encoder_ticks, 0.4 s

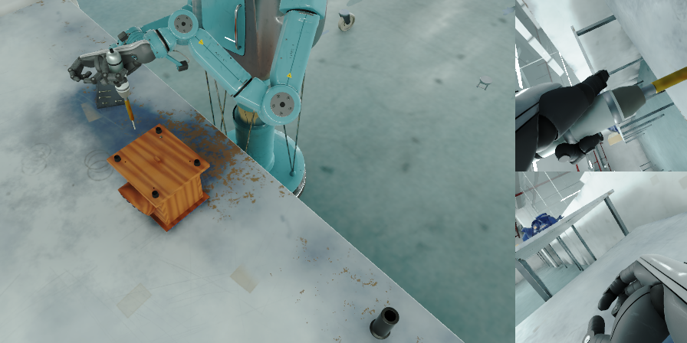R joints -6 -2 -2 106 -22 -17 100, 521 -202 147, 81 53 -25, 56 -83 2, 3, tips 18 34 107, 18 60 108, 7 43 74. L joints 50 29 -47 126 -1 -77 -23, 560 136 371, 83 44 -34, -49 87 -8, 0, tips 65 -96 79, 21 -31 75, 5 -31 63. Torso joints 346. Base. Camera 798 879 1042, -40 -43 -80, -74 67 1
1984,2029,2024,3256,1801,1850,3190,3,18,34,107,18,60,108,7,43,74,2615,2377,1509,3485,2037,1177,1783,0,65,-96,79,21,-31,75,5,-31,63,346,0,0,2048

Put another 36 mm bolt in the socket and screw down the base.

1994,2008,2004,3298,1654,1625,3224,2,18,34,107,18,59,108,7,43,73,2597,2459,1560,3467,2103,1263,1778,0,65,-96,79,22,-32,69,5,-35,57,346,0,0,2048
